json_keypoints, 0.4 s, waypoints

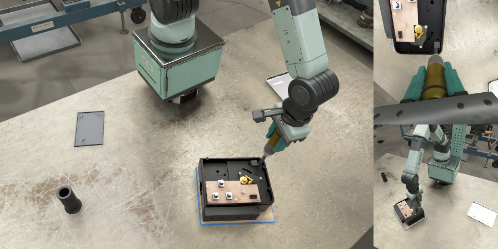R 484 -11 217, -7 6 -100, -95 31 8, 34. Camera 662 -489 829, -46 40 -80, 57 82 8
{"arm": {"points": [492.3, -17.3, 336.5, 509.6, -19.0, 214.8, 458.9, -2.4, 219.1]}}

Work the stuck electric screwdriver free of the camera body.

{"arm": {"points": [497.2, -18.6, 323.8, 503.8, -18.5, 202.1, 462.6, -5.1, 207.7]}}
